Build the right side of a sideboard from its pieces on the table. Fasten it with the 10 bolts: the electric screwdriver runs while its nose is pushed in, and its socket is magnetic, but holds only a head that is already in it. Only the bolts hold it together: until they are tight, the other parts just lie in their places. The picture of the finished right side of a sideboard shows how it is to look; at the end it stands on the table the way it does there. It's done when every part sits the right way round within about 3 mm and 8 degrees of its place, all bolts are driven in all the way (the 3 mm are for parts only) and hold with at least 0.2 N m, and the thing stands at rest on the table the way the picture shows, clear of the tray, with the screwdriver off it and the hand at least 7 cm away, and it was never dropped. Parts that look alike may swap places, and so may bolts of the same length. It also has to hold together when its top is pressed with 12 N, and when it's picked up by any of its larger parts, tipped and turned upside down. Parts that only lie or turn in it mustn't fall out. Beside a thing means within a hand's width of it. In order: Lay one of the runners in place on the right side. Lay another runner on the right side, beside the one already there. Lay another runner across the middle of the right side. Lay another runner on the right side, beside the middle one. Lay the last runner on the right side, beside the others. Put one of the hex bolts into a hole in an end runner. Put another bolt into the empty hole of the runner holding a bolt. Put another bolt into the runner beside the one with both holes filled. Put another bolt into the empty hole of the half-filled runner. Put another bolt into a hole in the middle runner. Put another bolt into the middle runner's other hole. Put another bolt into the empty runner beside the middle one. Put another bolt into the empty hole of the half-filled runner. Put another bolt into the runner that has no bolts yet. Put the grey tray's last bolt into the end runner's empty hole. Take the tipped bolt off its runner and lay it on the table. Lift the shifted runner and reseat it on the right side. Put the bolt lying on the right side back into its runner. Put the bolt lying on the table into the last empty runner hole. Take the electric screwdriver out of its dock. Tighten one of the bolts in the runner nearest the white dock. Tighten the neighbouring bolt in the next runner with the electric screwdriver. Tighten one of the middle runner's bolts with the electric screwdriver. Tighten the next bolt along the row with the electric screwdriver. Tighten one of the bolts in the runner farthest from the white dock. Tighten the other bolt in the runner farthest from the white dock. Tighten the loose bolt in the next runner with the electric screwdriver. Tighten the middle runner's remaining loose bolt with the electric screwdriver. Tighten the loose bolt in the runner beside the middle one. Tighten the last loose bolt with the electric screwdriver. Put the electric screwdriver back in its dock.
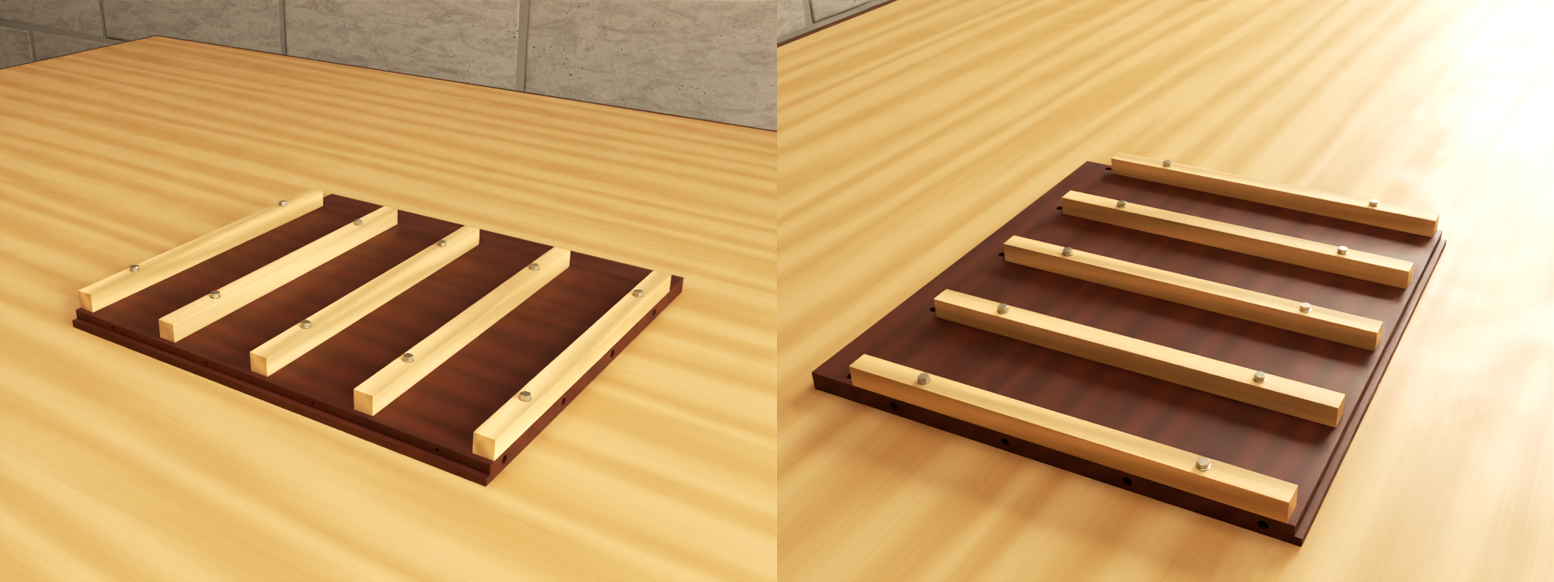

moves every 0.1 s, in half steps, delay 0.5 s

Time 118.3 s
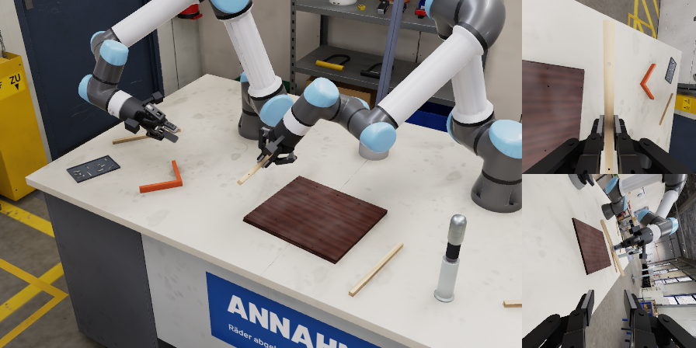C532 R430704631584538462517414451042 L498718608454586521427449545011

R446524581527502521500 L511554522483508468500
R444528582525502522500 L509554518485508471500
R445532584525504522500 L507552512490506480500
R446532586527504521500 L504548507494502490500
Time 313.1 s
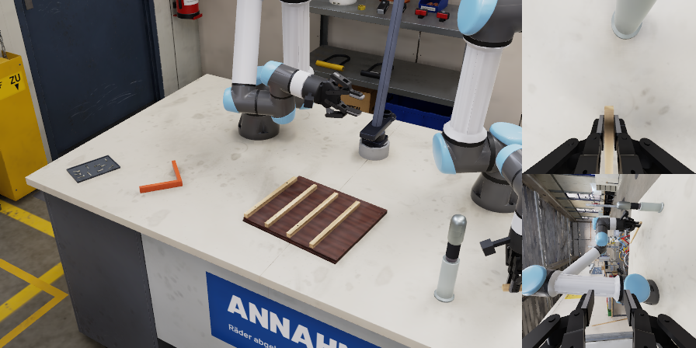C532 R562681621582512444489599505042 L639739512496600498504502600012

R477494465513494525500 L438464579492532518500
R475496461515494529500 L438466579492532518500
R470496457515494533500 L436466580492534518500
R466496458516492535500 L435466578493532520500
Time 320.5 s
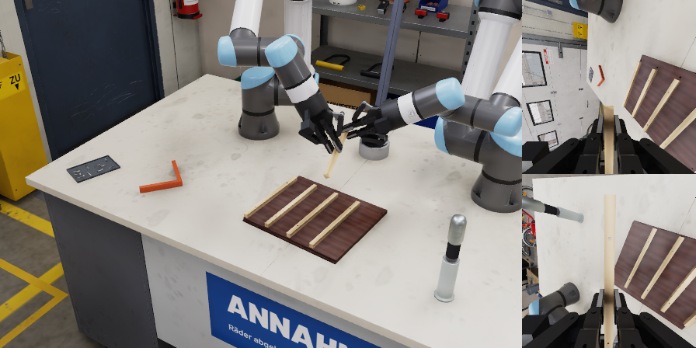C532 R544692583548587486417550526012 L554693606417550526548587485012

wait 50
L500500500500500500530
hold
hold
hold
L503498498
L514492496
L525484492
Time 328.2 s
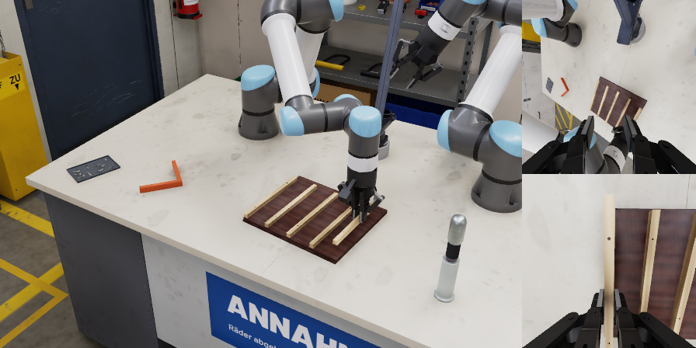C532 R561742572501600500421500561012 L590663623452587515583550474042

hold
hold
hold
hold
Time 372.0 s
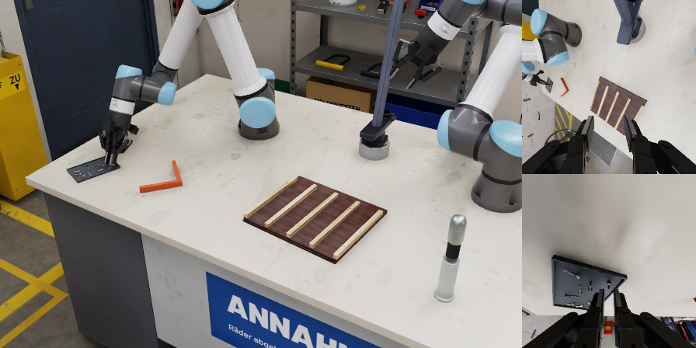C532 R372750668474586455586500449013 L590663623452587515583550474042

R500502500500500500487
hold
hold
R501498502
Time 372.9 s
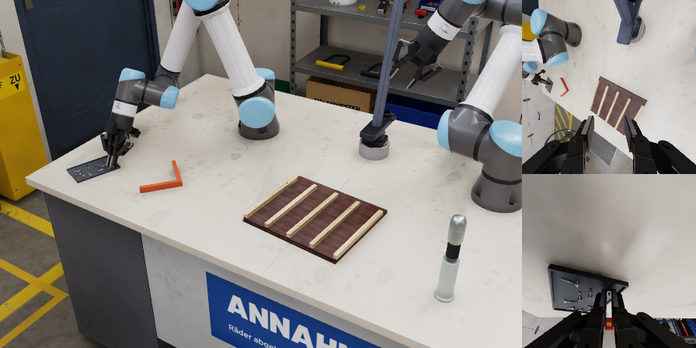C532 R372752668473585454586500449006 L590663623452587515583550474042

hold
hold
hold
hold
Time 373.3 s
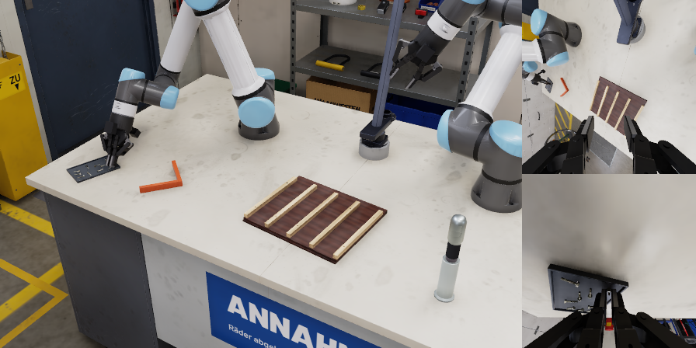C532 R372752668473585454586500449006 L590663623452587515583550474042

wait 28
R500496500
R503488501
R516474495505496501500
R537462485514490501500
R556456473522486501500
R570460465526482501500
R579466460529478501500
R585468459532478502500
R585476459532478502500
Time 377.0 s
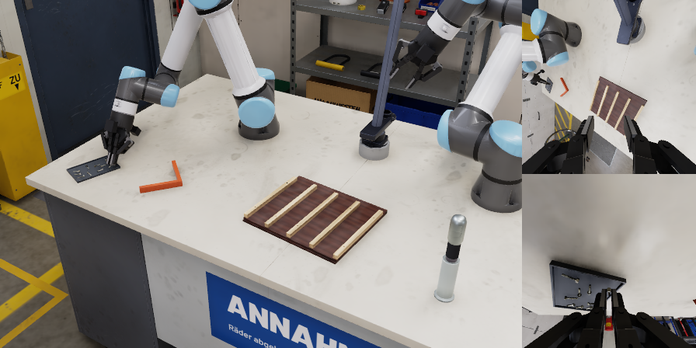C532 R375748667473586456587502451006 L590663623452587515583550474042

R587480458532476502500
R588486460531476500500
R589488461529478501500
R588492464527478502500
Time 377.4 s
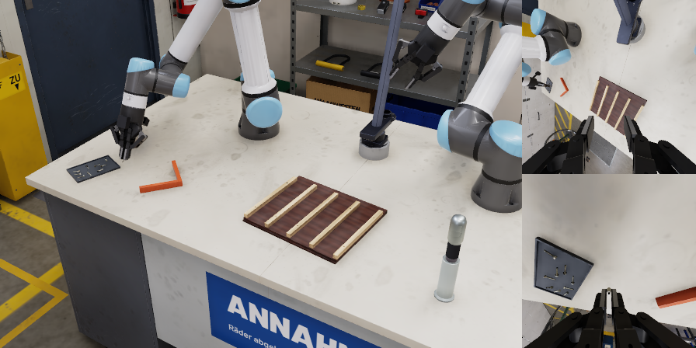C532 R391740660477593470593512465006 L590663623453587515583550474042

R588494464528476504500
R591494465530476503500
R598498465530476503500
R599500467528478504500
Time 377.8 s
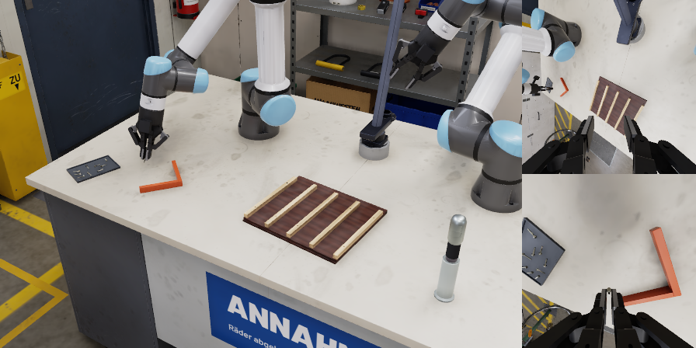C532 R410736651478597488597520485006 L590663623453587515583550474042

R598502469528478504500
R598502472528476504500
R603508474530476503500
R601510475527478502500
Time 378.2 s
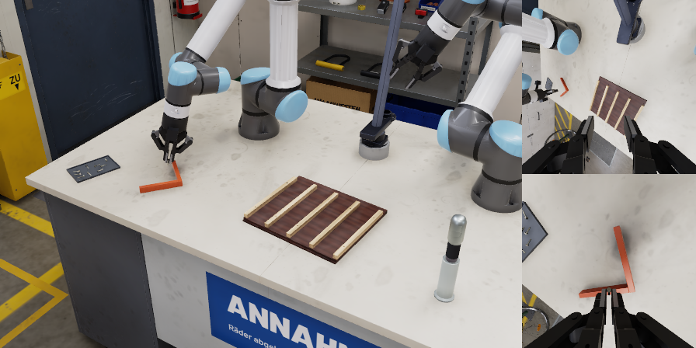C532 R430734643475597506597524508006 L590663623453587515583550474042

R600510476528478504500
R598508477528478504500
R595506480528478504500
R596506482528478504500
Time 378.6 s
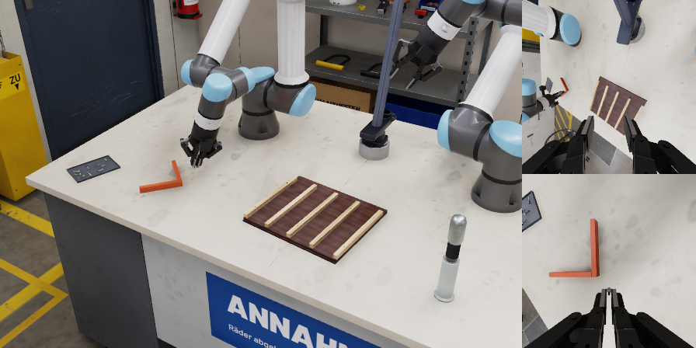C532 R452735637468592521592525530006 L590663623453587515583550474042

R596508482529478506500
R594510481529478506500
R595510480529478506500
R589512482528480504500
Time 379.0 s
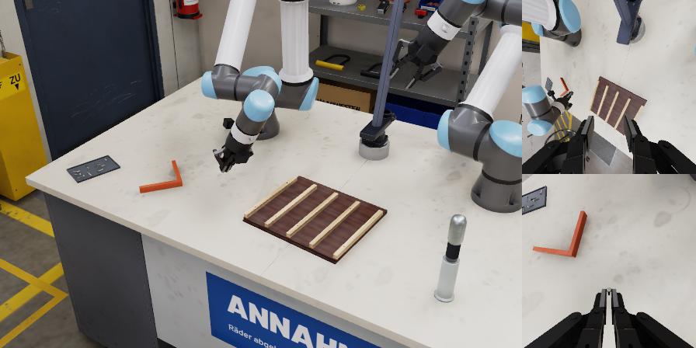C532 R473736631459585534584520550006 L590663623453587515583550474042

R584514485526480505500
R568516490522484506500
R549522496515490502500
R527522502509496499500
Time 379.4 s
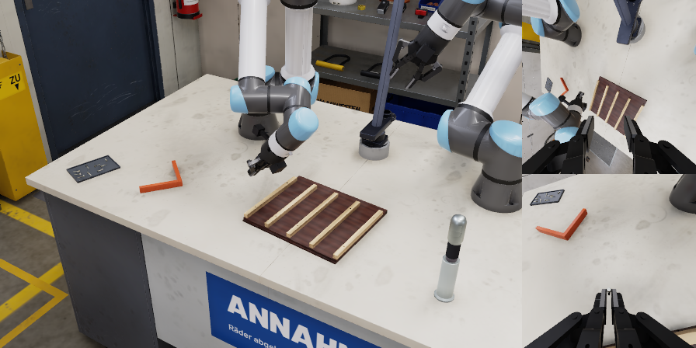C532 R495738628448574543573512568006 L590663623453587515583550474042

R512520505
R504512502
hold
hold
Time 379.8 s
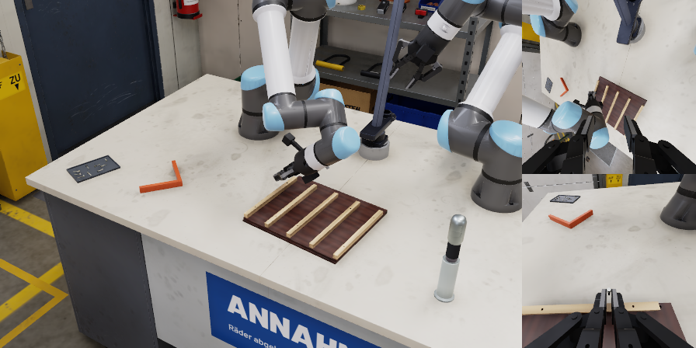C532 R511741625438563547562502579006 L590663623453587515583550474042

hold
hold
hold
hold
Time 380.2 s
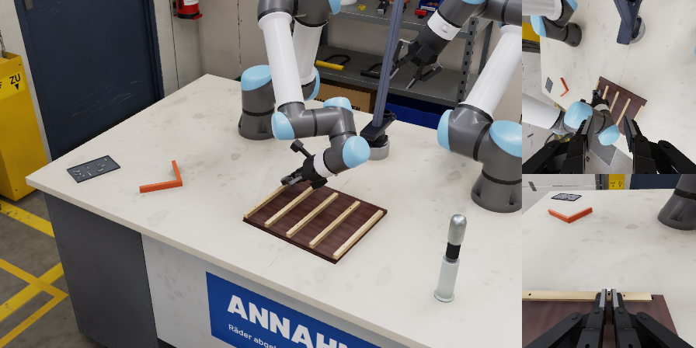C532 R514744625438562548561500579006 L590663623452587515583550474042

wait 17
R501500502
R503502505
R506502510
R511500514
R512500516
R512502516
R510504513
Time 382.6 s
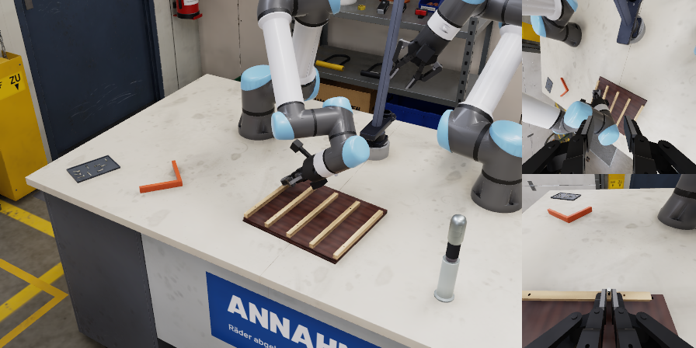C532 R514744626438562548561500579006 L590663623452587515583550474042

R506504510
R503506505
R501506502
R500506500
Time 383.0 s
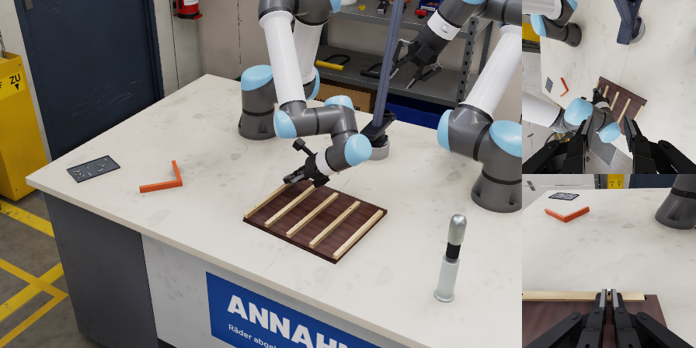C532 R516744629438562548561500579006 L590663623452587515583550474042

R500504500
R500504500
R500504500
R500504500
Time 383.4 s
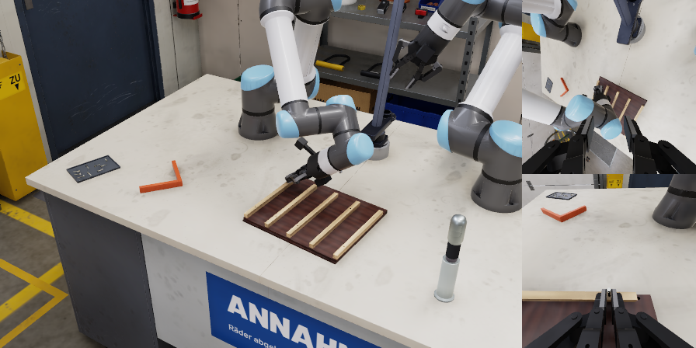C532 R518745631438562548561500579006 L590663623452587515583550474042

hold
hold
hold
hold
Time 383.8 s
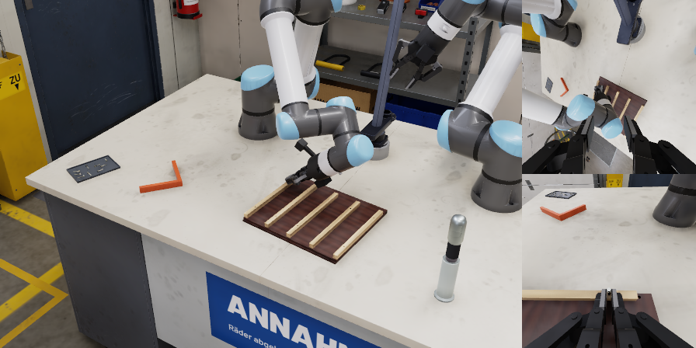C532 R518746630438562548561500579006 L590663623452587515583550474042

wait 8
R500500500501500502514
R500500500501500502506
R500500500500500500500
hold
hold
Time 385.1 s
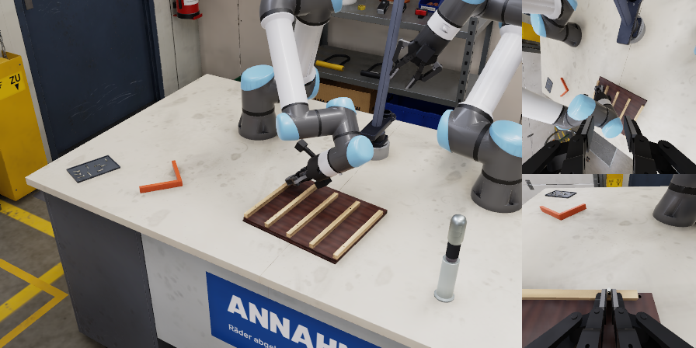C532 R518747630438562548561500579006 L590663623452587515583550474042

R502492499
R506482494
R497470488496500498500
R480464482494502494500
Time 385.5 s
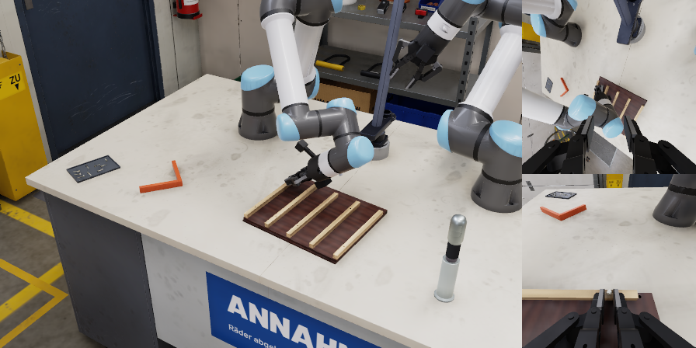C532 R518747630438562548561500579012 L590663623452587515583550474042

R450468479492502491500
R422480479490502487500
R406486484487502487500
R401488487486502488500
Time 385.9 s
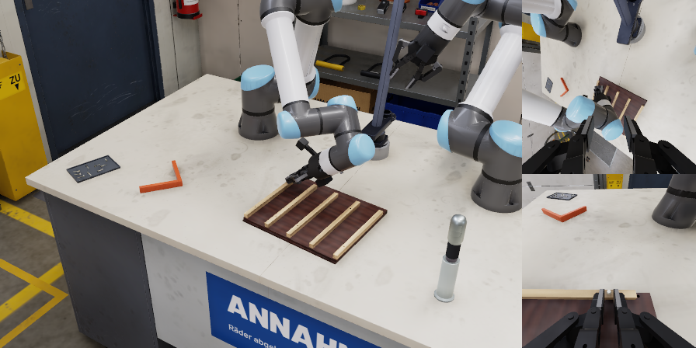C532 R518743629438563547561500579012 L590663623452587515583550474042

R402492491486502488500
R399494495487502487500
R396494497487500487500
R395496500486500488500
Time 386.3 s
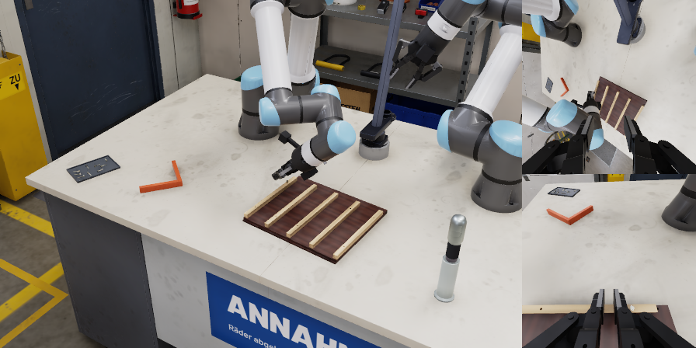C532 R502738625445572544563500578012 L590663623452587515583550474042

R395498504487502489500
R398500509488502488500
R400500513488500488500
R402500514488500491500
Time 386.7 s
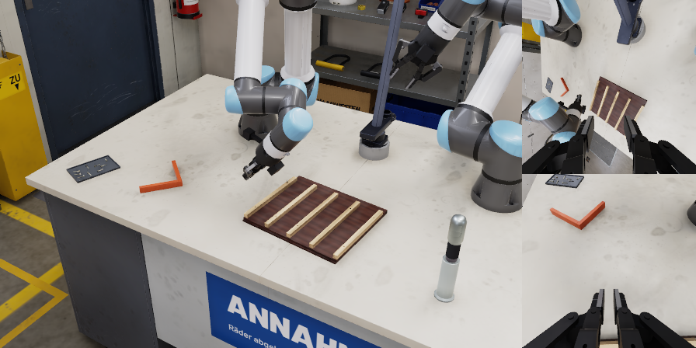C532 R480736623454581537564501577012 L590663623452587515583550474042

R399500518488502491500
R401500522488502488500
R400498524488502488500
R400496527488502488500
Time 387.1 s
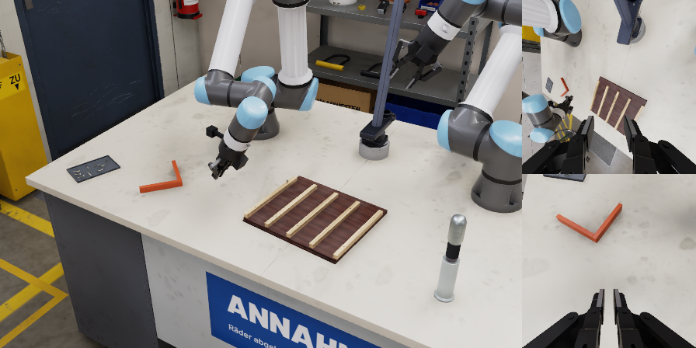C532 R458736625463588530566501575012 L590663623452587515583550474042

R399498530487502489500
R407502532487502489500
R409502535488502488500
R408502536488502488500
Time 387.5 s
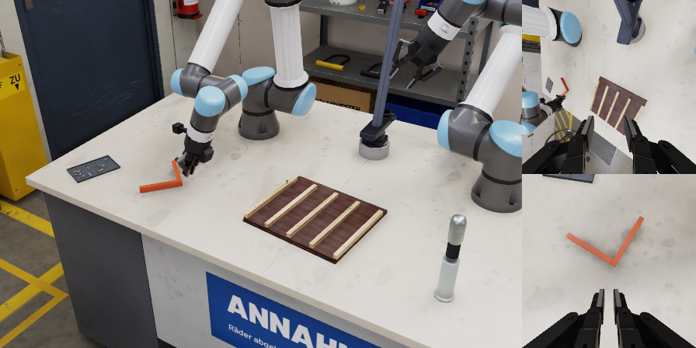C532 R436736630472593523567502574012 L590663623452587515583550474042

R407504539487502487500
R410504540487502487500
R408506541487502487500
R408506541485502486500
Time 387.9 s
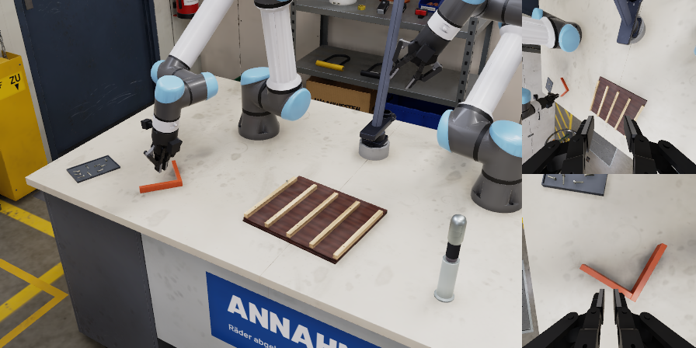C532 R415736637482597514569502573012 L590663623452587515583550474042

R409510543485504486500
R408510545486504485500
R412512543486502485500
R412514540484502484500
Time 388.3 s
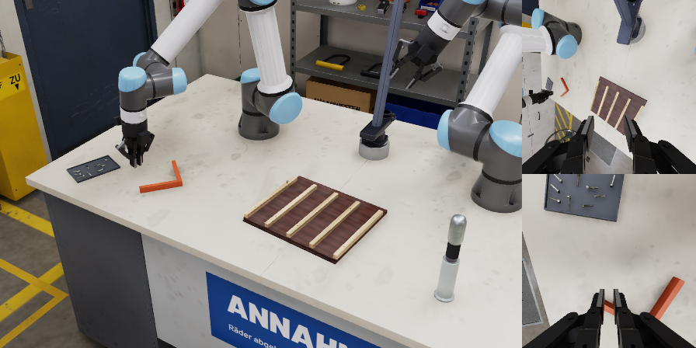C532 R394737645492600505570502572012 L590663623452587515583550474042

R412516543484504484500
R417518545485504483500
R434516537487502487500
R455512527490502492500
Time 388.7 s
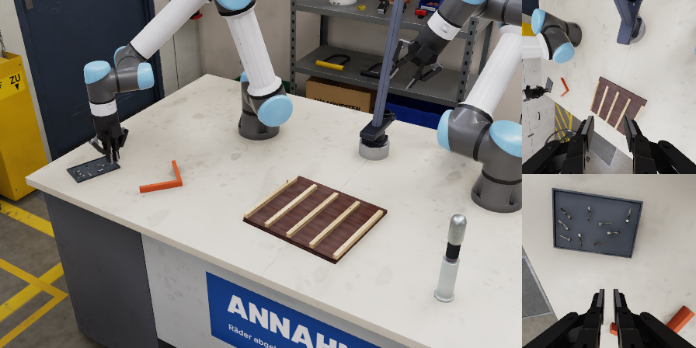C532 R374739655504600494572501570012 L590663623452587515583550474042

R478504513
R491502505
R500502500500500500500
R502502499
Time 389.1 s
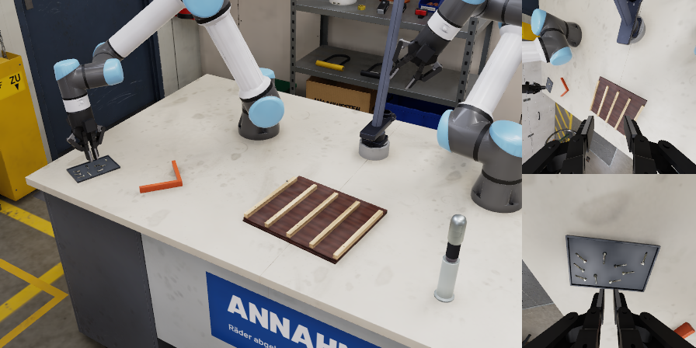C532 R357743664516597483573500568012 L590663623452587515583550474042

hold
hold
hold
hold
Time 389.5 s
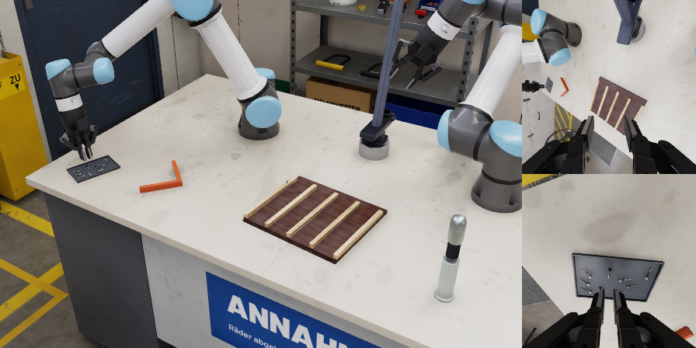C532 R354744666518597481574500568012 L590663623452587515583550474042

hold
hold
hold
hold
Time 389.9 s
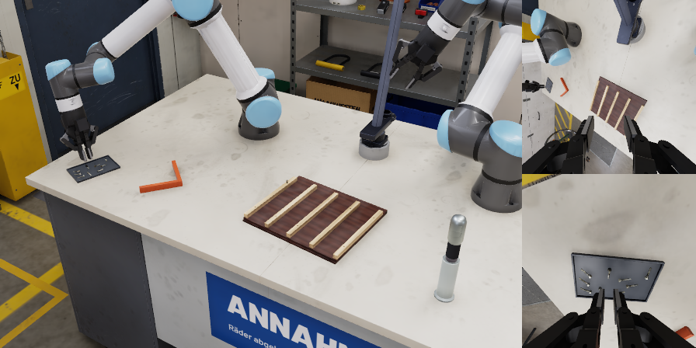C532 R354744666518597481574500568012 L590663623452587515583550474042

hold
hold
hold
hold
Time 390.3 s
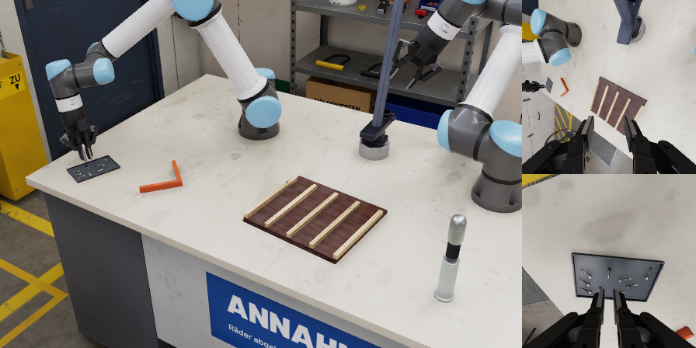C532 R354744666518597481574500568012 L590663623452587515583550474042

hold
hold
hold
hold
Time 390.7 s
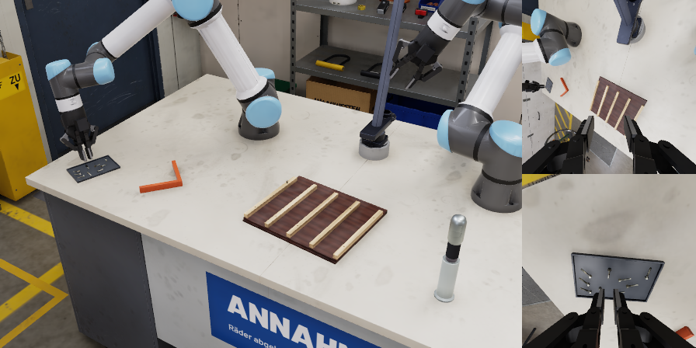C532 R354744666518597481574500568012 L590663623452587515583550474042

hold
hold
hold
hold
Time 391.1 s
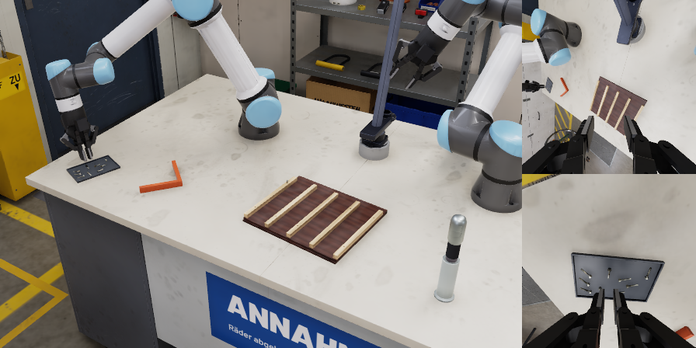C532 R354744666518597481574500568012 L590663623452587515583550474042

hold
hold
hold
hold
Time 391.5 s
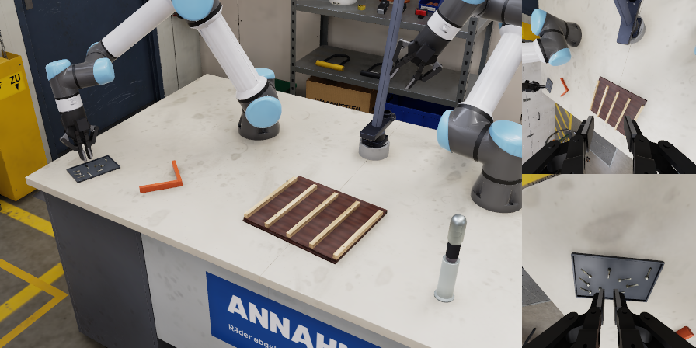C532 R354744666518597481574500568012 L590663623452587515583550474042

hold
hold
hold
hold
